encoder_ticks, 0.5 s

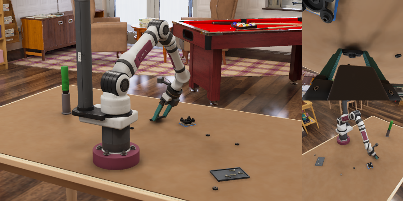R joints 8 52 94 36 48 45, 464 55 25, 13 48 -87, -97 26 0, 62. Camera -1351 -843 701, 85 44 -28, 46 -89 1
2143,2641,3115,2458,2597,2557,62

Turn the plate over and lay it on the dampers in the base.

2070,2629,3092,2254,2534,2828,51
